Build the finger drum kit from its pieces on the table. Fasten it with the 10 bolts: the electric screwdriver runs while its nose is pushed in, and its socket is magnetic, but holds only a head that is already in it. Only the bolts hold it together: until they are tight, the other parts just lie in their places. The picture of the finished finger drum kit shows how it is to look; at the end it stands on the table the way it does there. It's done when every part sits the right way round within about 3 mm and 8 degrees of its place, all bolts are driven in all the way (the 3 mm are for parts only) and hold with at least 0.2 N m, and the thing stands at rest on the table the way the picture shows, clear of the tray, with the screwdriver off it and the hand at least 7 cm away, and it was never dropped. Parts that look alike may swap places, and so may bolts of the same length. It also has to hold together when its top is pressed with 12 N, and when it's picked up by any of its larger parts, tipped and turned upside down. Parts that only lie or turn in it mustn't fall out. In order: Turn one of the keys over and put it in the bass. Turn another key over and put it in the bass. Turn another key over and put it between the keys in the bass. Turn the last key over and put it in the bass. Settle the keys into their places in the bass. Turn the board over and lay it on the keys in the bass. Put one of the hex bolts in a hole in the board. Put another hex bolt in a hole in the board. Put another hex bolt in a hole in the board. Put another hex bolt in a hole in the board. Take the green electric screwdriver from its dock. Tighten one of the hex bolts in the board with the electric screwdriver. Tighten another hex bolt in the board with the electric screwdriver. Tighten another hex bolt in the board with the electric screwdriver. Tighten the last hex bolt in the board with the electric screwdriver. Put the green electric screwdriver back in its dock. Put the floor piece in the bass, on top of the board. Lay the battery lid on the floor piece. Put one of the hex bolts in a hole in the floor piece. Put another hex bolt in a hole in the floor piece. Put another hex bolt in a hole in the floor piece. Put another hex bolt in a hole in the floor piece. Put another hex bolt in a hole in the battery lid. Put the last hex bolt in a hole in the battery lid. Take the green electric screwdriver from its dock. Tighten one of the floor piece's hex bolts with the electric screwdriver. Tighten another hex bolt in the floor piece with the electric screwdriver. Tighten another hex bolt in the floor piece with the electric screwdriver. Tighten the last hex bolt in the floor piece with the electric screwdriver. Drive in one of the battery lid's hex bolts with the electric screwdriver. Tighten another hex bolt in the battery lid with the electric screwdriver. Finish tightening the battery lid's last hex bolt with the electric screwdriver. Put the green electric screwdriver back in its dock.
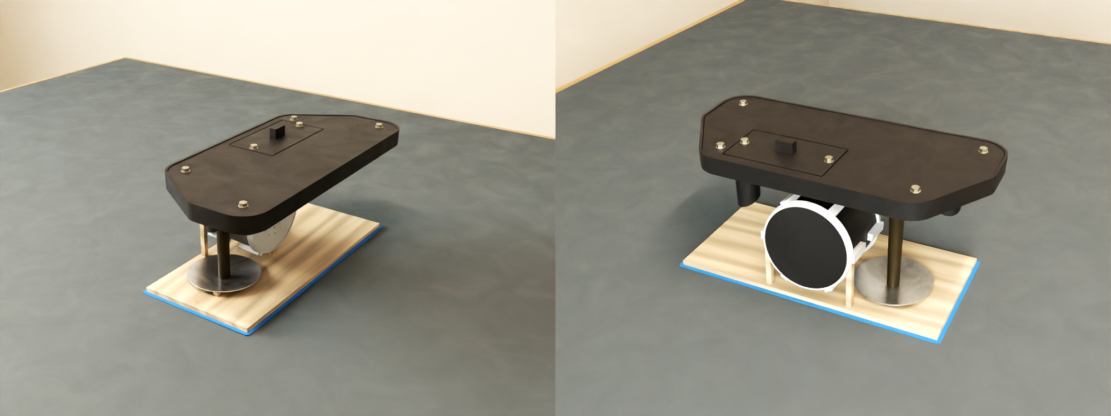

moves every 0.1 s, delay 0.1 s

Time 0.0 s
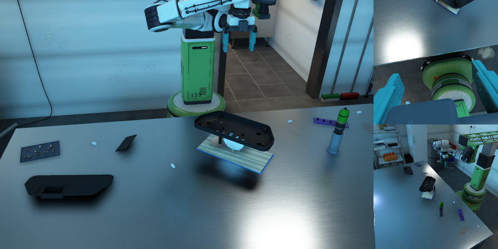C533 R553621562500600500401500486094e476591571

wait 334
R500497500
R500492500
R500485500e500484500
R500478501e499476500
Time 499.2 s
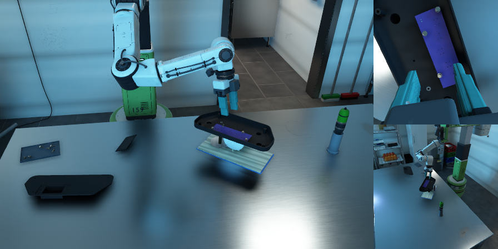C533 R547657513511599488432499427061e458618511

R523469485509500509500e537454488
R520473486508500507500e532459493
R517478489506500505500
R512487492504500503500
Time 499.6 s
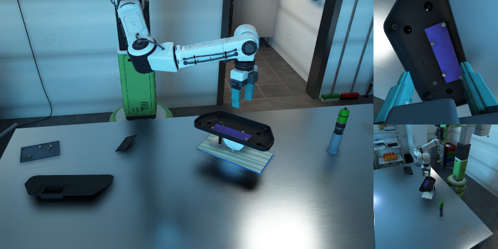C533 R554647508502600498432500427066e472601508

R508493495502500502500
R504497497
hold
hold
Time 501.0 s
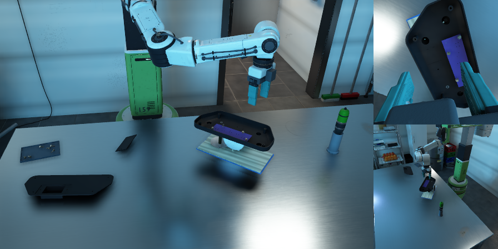C533 R573646509500600500432500427066e489599510

B500546500
B500550500
B500553500
B499556501
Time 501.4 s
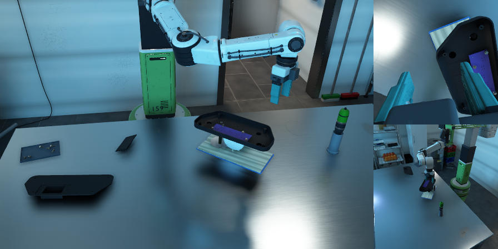C533 R592646511500600500432500427066e510599513

B499557501
B500558500
B500557500
B500555500
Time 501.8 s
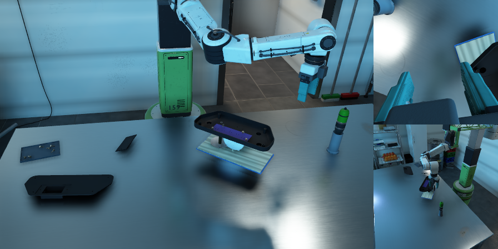C533 R617646515500600500432500427066e535599517

B500553500
B500549500
B500545501
B500540500
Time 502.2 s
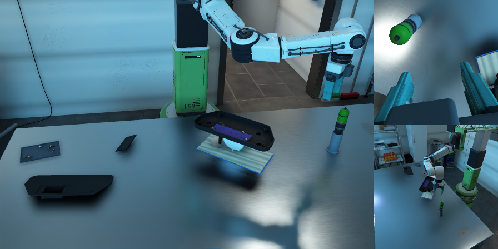C533 R639646518500600500432500426066e557599520

B500534500
B500527500
B500520500
B500513500
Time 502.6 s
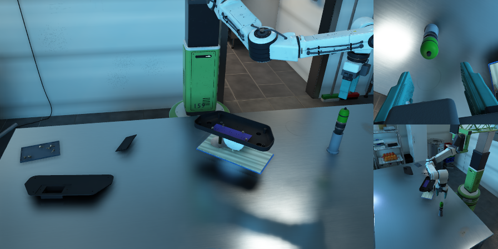C533 R651646520500600500432500427066e569599522

B500506500
hold
hold
hold
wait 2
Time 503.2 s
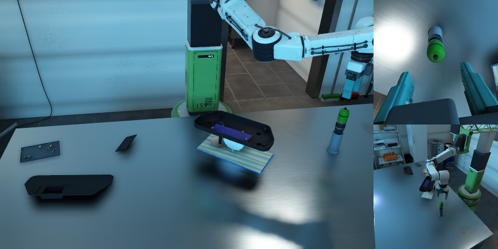C533 R652646520500600500432500427066e571599522

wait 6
R500502500
R499508501
R499514501
R499519501
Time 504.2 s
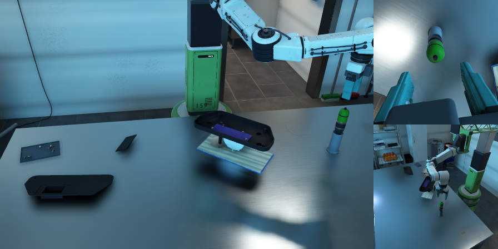C533 R652648520500600500432500426066e570601522

R500519501
R500515501
R500509500
hold
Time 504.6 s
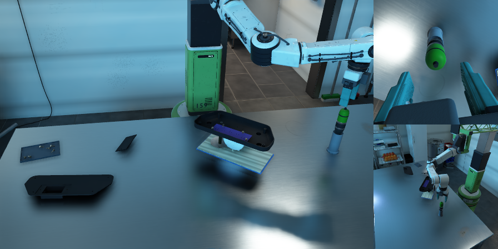C533 R652655521500600500432500426066e570604523

hold
hold
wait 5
R500502500500500500495
R500508499
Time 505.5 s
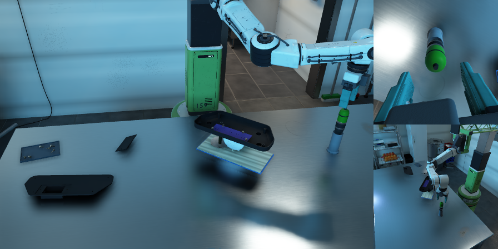C533 R652656520500600500432500427066e570604523

R501515499500500500495
R501522499
R500527500
R500529500500500500495
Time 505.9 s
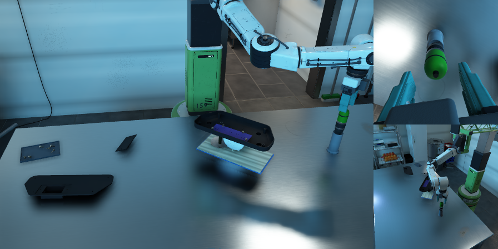C533 R652665520500600500432500427061e570608524

R500528500e500516506
R500528500
R500525500500500500505
R500520500
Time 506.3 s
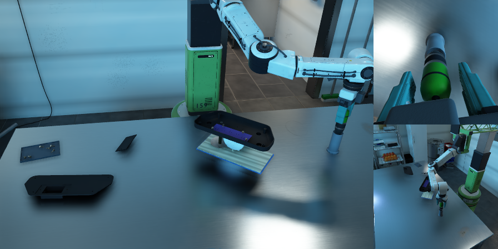C533 R652675520500600500432500427057e570614527

R500513501
hold
R500501500
hold
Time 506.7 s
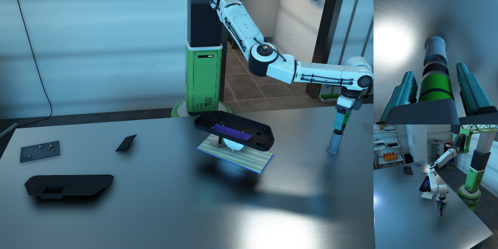C533 R652680520500600500432500426056e570615527

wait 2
R500499500500500500460
R500499500500500500460
R500499500500500500460
R500500500500500500460
R500500500500500500460
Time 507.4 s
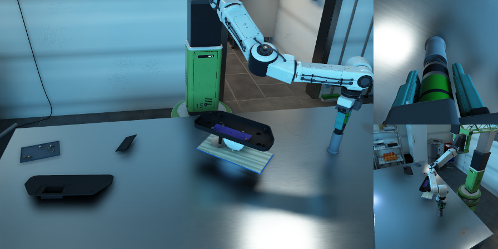C533 R653680520500600500432500426036e570615527

R499500500500500500464
R499500500
hold
hold
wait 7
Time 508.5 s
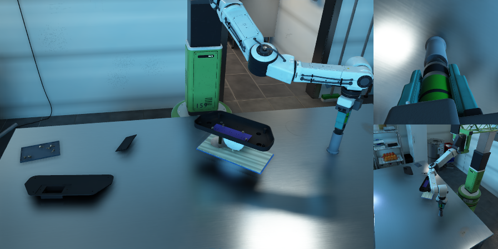C533 R653680520501600500432501426036e570615527

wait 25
R499499500
R499494500
R499487500
R500477500
R500469501
R500460501e499485494
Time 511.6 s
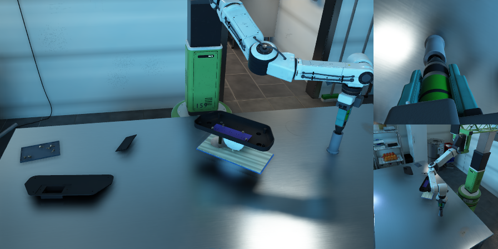C533 R652674520500600500432500426036e570611526

R498454500
R491454498500501500500
R482457496500503500500
R469466493500505500500e471480487
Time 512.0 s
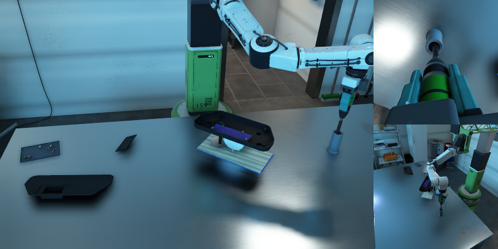C533 R650655519500600500431500427036e566604522

R458476489500507500500
R451481487500509500500e453485488
R450483487501510500500e451482490
R450484488501511501500
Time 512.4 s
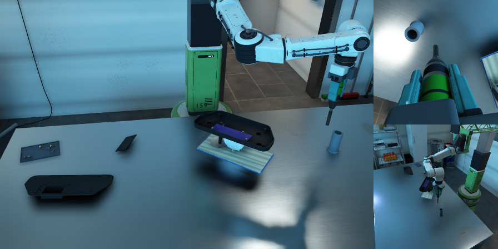C533 R630645514501600500423500437036e547597517

R449486487501512501500e451487498
R449488487500512500500e450483501
R449489487500513500500
R450491487500513500500
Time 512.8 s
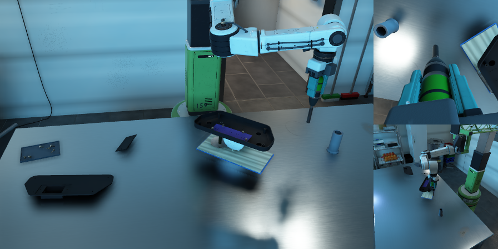C533 R611640509501600500414500449036e526591517

R449493487500513500500
R448493487500512500500
R448494486501512500500e455492515
R448496486501512501500e456486517
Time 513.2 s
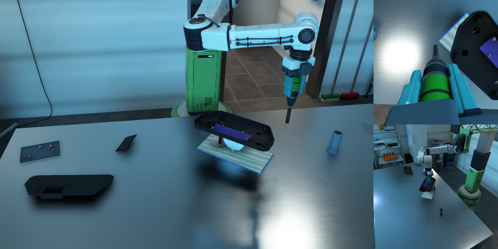C533 R589637504501600500406501466036e506589522

R448498486500511501500
R451499487500510500500
R455500488500509500500
R462501490500507500500
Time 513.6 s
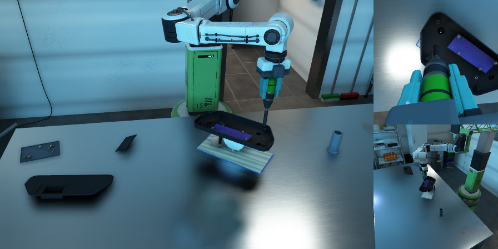C533 R566637497501600500401501483036e490587531

R470504492500505501500
R482508496
R492510499
R498506500
